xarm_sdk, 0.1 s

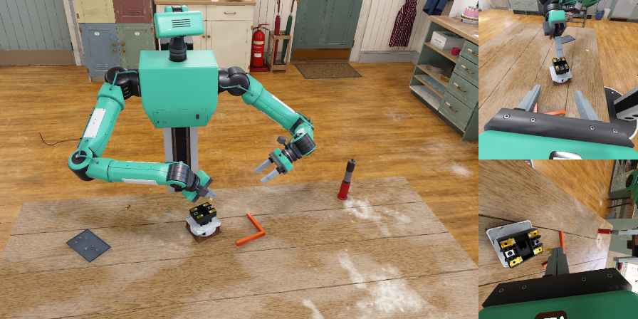R 515 98 185, -30 60 -74, -33 67 67, 0. L 483 294 240, 17 -82 -54, -98 -10 -15, 70. Base. Camera 1636 -34 1166, -80 16 -58, 16 98 5
right.set_servo_cartesian([515.5, 98.3, 185.4, 137.8, -0.3, -153.6])
right.set_gripper_position(1)
left.set_servo_cartesian([482.6, 294.5, 239.9, -164.8, -55.7, -96.6])
left.set_gripper_position(539)
base.move(0.0, 0.0, 0.0)

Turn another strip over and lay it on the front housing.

right.set_servo_cartesian([509.7, 99.3, 166.1, 155.6, -0.3, -153.9])
left.set_servo_cartesian([471.2, 343.7, 241.7, -163.7, -48.5, -100.1])
base.move(0.0, -0.1, 0.0)
